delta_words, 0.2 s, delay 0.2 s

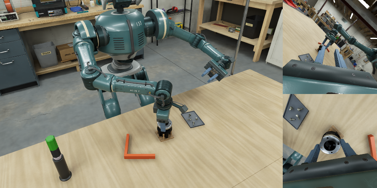R 76 637 706, 5 98 20, -25 21 -95, 67. L 304 521 901, -68 0 -74, -64 -50 59, 30. Base. Camera 721, -3 56 83, 100 5 0

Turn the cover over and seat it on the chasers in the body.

R right 1 down 1 away 3 tipnear 4 tipleft 1 close 17 L right 0 tipaway 0 B500500500
